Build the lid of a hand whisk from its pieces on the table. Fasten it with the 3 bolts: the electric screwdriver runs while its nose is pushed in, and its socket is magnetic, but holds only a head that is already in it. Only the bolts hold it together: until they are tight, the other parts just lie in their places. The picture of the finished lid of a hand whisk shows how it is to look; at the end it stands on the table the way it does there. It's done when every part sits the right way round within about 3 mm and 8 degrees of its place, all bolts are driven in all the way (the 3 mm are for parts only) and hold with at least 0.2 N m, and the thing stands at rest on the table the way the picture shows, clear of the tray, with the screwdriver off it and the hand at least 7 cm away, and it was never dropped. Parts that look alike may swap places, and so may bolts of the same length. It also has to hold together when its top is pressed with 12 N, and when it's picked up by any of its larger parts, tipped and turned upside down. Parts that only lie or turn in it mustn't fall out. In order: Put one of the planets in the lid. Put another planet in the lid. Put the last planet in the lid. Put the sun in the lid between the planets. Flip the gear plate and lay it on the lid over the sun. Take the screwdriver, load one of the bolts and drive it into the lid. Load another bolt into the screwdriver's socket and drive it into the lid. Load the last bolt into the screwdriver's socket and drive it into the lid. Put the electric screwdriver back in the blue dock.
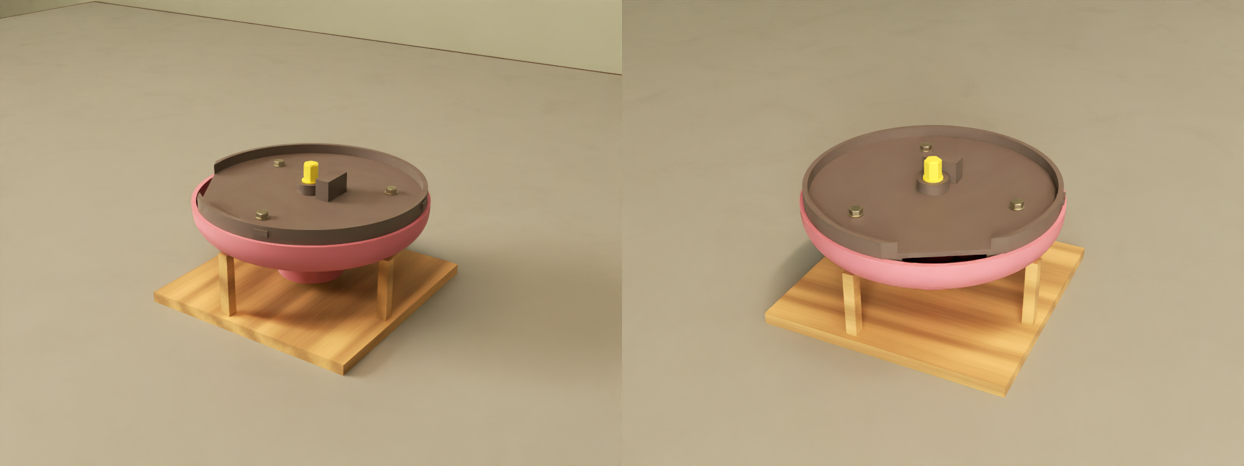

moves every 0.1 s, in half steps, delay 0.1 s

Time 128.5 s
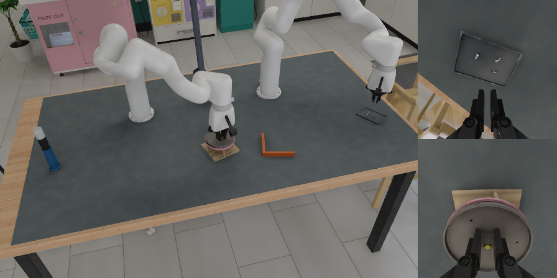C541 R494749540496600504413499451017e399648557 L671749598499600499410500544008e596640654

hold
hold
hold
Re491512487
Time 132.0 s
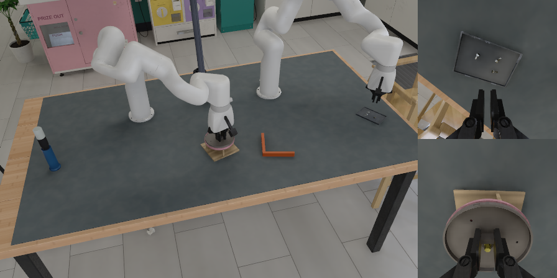C541 R493750541499600504415501448017e397649555 L671749598499600499410500544008e596640654

R500502502502504500500
R500504502502506500500
R500504502502506500500
R498504502502506502500
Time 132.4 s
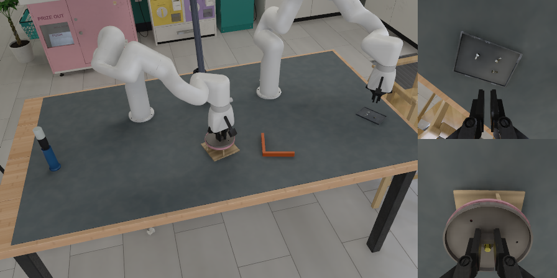C541 R493750541499600505413501451017e397649555 L671749598499600499410500544008e596640654

R498504502502506502500
R498504502502502500500
R500504502502498500500
R500504502502496500500
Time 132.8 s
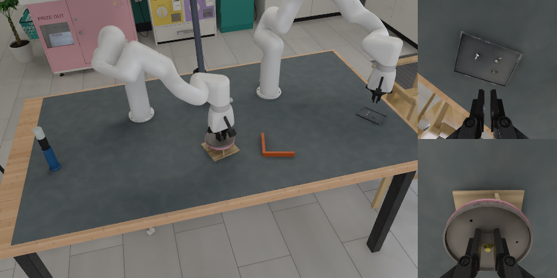C541 R493750541499600504412501452017e397649555 L671749598499600499410500544008e596640654

R500504502502494500500
hold
hold
hold
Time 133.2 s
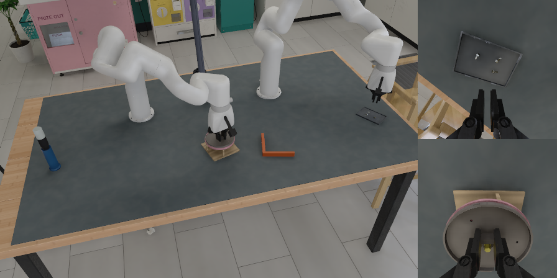C541 R493750541499600504413501450017e397649555 L671749598499600499410500544008e596640654

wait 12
R498502502500502500500
hold
R498502502498502500500
R498502502498502498500
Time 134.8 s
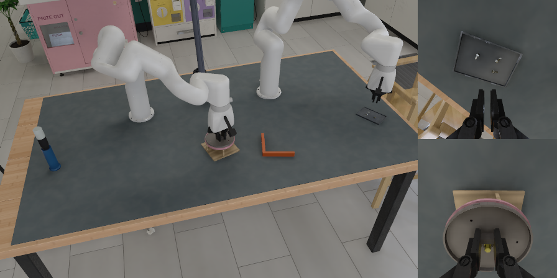C541 R493750541499600504413501451017e397649556 L671749598499600499410500544008e596640654

hold
R498502502498500500500
R498504502
hold
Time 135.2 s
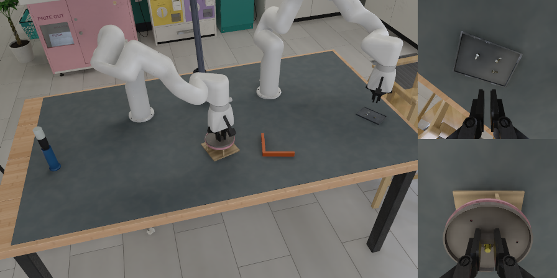C541 R493750541500600502412501452017e397648556 L671749598499600499410500544008e596640654

hold
hold
hold
hold
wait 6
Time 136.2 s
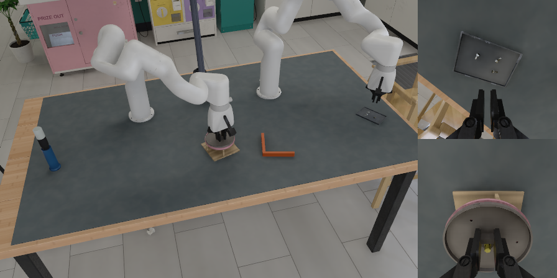C541 R493750541500600502412501452017e397648556 L671749598499600499410500544008e596640654

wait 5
R500502502500500498500
R500502502498500498500
hold
R498504502
hold
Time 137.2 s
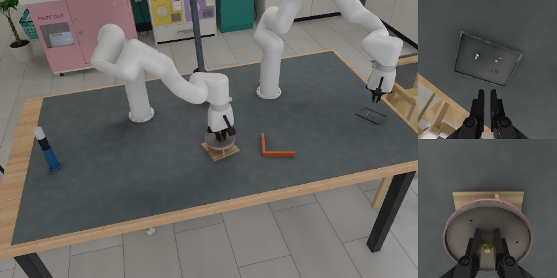C541 R493750541500600501412501452017e397648557 L671749598499600499410500544008e596640654

hold
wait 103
R498502500500500500514
R498502500500500500512 L500502498502504500500
L501502496502508498500
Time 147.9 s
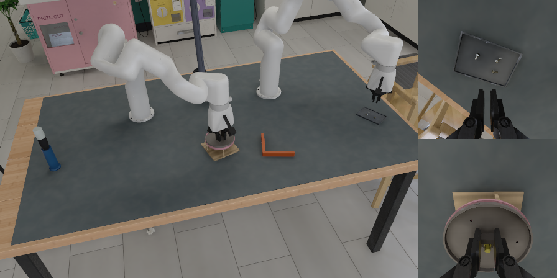C541 R493750541500600500412501452018e397647557 L671750598499600500411500545008e596640654

L502504491502514498500
L504506489501520496500
R500502500 L501510484503526495500e507504493
L501512482503532495500
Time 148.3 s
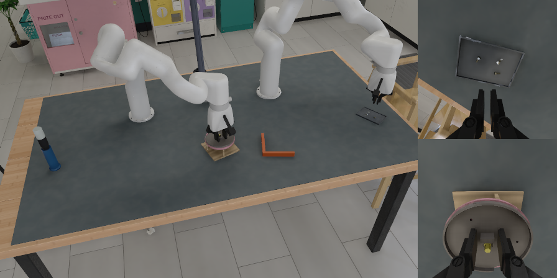C541 R493750541500600500412501452029e397647557 L672751596502600501418501557008e597640653

R500492500 L503512481505536493500
R502476500 L507512484505534493500
R500456498 L504512479505536493500
R496440499500500500527 L504512487507536495500e508506490
